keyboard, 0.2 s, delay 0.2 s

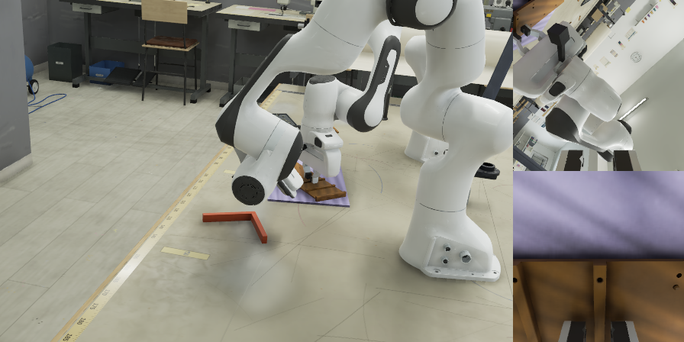R 200 668 1655, -1 100 -1, -49 0 87, 17. L 82 505 1424, 23 0 97, -66 -73 16, 21. Camera 701, 3 37 93, 100 -7 0

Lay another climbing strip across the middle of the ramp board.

R> d2 r15 w16 q1
